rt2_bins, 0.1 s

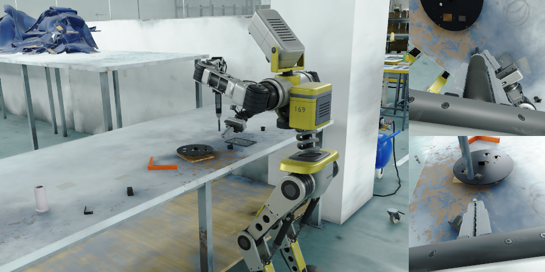R 465 -120 64, 9 89 -45, 99 -6 9, 2. L 465 -80 232, -1 -1 -100, 53 -85 0, 31. Base. Camera -802 1516 649, 63 -73 -27, -76 -64 -3

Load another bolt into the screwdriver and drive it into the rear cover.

0 128 134 127 132 132 127 255 128 128 128 128 128 128 255 128 128 128
